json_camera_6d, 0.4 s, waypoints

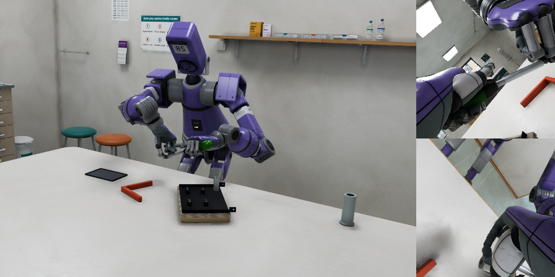R -166 83 1630, 11 98 -17, 58 8 81, 0, tips 18 41 105, 19 54 107, 7 44 67, -10 42 60. L -72 85 1535, -40 83 -38, 64 55 53, 0, tips 66 -95 79, 21 -31 72, 5 -28 61, -10 -25 54. Base. Camera 1324, 4 -97 -23
{"right": {"position": [-0.166, 0.083, 1.630], "rotation": [-0.810, 0.185, 0.556, 0.576, 0.078, 0.814], "gripper": 0.000, "thumb": [0.018, 0.041, 0.105], "index": [0.019, 0.054, 0.107], "middle": [0.007, 0.044, 0.067], "ring": [-0.010, 0.042, 0.060]}, "left": {"position": [-0.072, 0.085, 1.535], "rotation": [-0.656, 0.033, 0.754, 0.641, 0.552, 0.534], "gripper": 0.000, "thumb": [0.066, -0.095, 0.079], "index": [0.021, -0.031, 0.072], "middle": [0.005, -0.028, 0.061], "ring": [-0.010, -0.025, 0.054]}, "base": [0.000, 0.000, 0.000]}

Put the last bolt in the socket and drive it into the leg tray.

{"right": {"position": [-0.158, 0.080, 1.625], "rotation": [-0.810, 0.185, 0.556, 0.576, 0.079, 0.814], "gripper": 0.000, "thumb": [0.019, 0.051, 0.100], "index": [0.022, 0.044, 0.102], "middle": [0.007, 0.045, 0.063], "ring": [-0.010, 0.043, 0.057]}, "left": {"position": [-0.071, 0.084, 1.535], "rotation": [-0.656, 0.032, 0.754, 0.642, 0.550, 0.535], "gripper": 0.000, "thumb": [0.065, -0.095, 0.080], "index": [0.022, -0.031, 0.066], "middle": [0.005, -0.032, 0.059], "ring": [-0.011, -0.029, 0.051]}, "base": [0.000, 0.000, 0.000]}
